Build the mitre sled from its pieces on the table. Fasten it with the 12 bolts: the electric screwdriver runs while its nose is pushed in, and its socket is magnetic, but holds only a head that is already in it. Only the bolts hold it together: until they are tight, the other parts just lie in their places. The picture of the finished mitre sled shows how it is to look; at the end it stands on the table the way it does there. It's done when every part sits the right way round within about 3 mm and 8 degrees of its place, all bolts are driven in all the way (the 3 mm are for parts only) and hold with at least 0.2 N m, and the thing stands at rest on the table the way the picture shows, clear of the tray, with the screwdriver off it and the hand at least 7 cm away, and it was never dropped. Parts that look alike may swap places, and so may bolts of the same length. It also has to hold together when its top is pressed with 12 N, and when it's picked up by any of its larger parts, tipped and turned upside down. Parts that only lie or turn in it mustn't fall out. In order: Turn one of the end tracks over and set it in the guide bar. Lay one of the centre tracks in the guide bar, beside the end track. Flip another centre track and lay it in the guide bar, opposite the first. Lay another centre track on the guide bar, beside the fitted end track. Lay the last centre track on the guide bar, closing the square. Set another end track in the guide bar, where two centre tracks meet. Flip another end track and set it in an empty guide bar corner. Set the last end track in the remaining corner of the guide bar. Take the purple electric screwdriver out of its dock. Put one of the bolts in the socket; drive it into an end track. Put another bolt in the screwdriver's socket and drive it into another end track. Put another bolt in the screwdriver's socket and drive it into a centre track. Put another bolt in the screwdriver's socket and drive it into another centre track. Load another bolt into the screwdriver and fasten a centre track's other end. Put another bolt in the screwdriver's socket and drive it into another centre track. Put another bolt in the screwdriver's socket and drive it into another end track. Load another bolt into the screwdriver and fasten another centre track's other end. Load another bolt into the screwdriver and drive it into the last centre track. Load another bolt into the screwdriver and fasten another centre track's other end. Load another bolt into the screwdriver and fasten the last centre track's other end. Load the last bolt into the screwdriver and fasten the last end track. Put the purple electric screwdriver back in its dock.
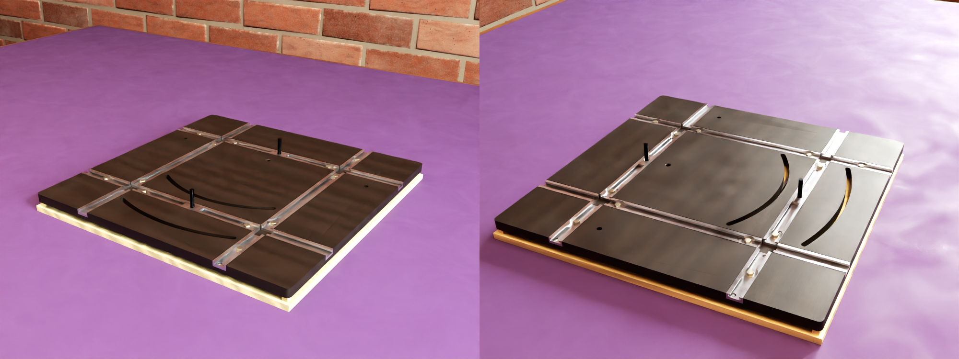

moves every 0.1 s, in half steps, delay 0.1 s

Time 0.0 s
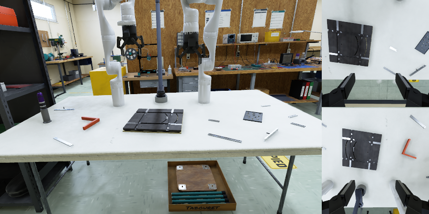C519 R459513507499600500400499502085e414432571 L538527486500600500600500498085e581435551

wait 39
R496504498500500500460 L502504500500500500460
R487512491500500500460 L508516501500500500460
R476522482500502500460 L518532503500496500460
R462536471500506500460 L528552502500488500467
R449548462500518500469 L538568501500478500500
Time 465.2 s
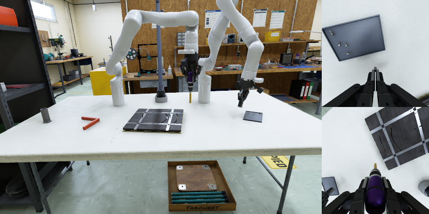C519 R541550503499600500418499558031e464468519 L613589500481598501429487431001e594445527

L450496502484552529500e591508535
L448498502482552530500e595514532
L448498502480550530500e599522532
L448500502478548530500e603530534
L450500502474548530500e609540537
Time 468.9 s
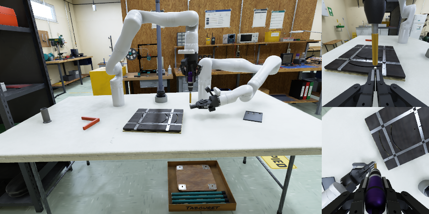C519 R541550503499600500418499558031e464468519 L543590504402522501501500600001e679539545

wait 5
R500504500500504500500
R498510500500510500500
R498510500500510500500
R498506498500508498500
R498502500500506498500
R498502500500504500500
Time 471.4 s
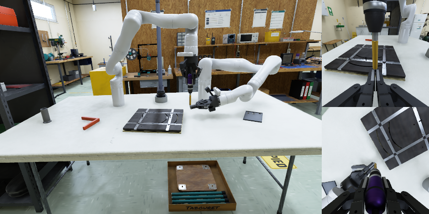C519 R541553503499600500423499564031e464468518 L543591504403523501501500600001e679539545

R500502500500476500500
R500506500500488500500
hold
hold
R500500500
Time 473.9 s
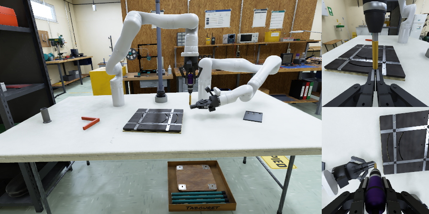C519 R541553504499600500404499526031e464470516 L544590504403522501501500600001e679539545

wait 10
R500500500
R500498500500498500500
R500498500500490500500
R500498500500482500500
R500498500500480500500
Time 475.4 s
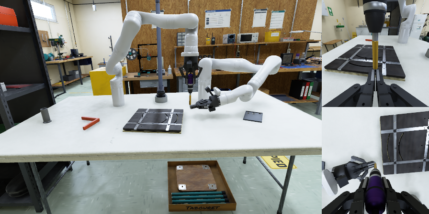C519 R541553504499600500403499525031e463470516 L544590504403522501501500600001e679539545

R500500500500482500500
R500504500500488500500
R500508500
hold
R500504500
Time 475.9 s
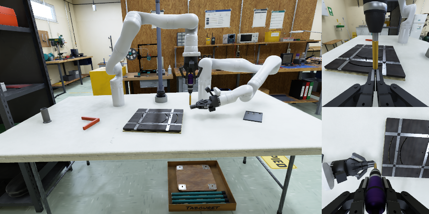C519 R541553504499600499401499511031e463470515 L544591504403522501501500600001e679539545

R500500500
R500496500502498500500
R502496500500484500500
R502500500500472498500
R500504500500478498500
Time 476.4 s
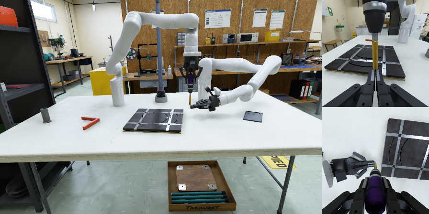C519 R541553504499600500400499506031e464471515 L544590504403522501501500600001e679539545

R498506500
R500506500
R500504502
R502500502
R502496502500496500500
R502496500500482500500
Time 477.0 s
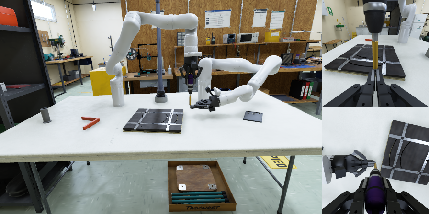C519 R541554504499600500400499496031e463471514 L544591504403522501501500600001e679539545

R500500500500474500500
R500504500500482498500
R498508500
R500506500500498500500
R500504500
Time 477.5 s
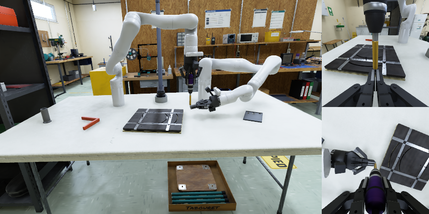C519 R541554504500600499402499483031e462471514 L544591504403522501501500600001e679539545

R500500500
R500496500500496500500
R502496500500482500500
R502498500500472500500
R500504500
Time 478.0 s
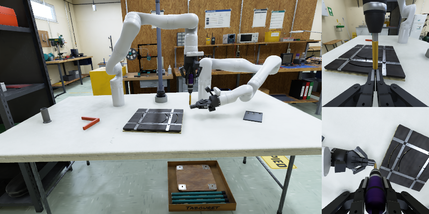C519 R541553504499600500403499476031e463472514 L543590504403522501501500600001e679539545

R500504500500494498500
R500504500
hold
R500500502
R500498500
hold
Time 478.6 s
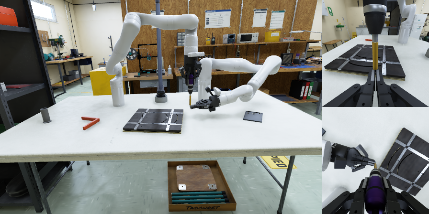C519 R541554504499600499405499468031e463472513 L544590504403522501501500600001e679539545

R500498500
hold
L500500500
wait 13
L500500500500500500514
L500500500500500500505
hold
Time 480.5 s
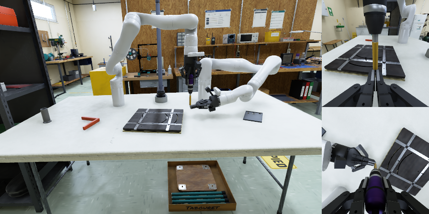C519 R541554504499600500405499468031e462472513 L544590504402522501501500600001e679539545

hold
R500494500 L506500500
R500484500 L516498499
R496480496 L526492498
R487484489 L530486500
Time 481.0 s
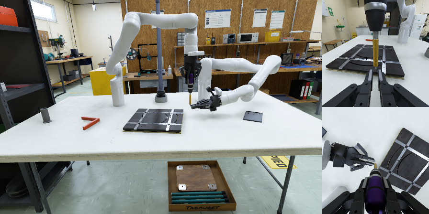C519 R541552504500600500405499468031e462472513 L546590504402522501501500600011e679539546

R468494475e472498482 L544488500498502498500
R451502460 L566494501495502492503
R436508447 L590498499488504481503
R427512440 L602502500479508464503
R421514436 L610504499472512452495
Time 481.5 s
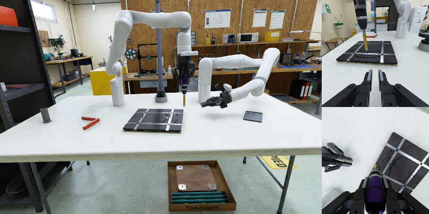C519 R529552494500600499405499468031e453470509 L563588504405532501503506600013e681528556

R421516436 L614504501470516446500
R421518436 L616504501472520446500
R421520436 L614504501473524444500
R431530445 L615504503475526444500
R453538462 L615502503477528444500
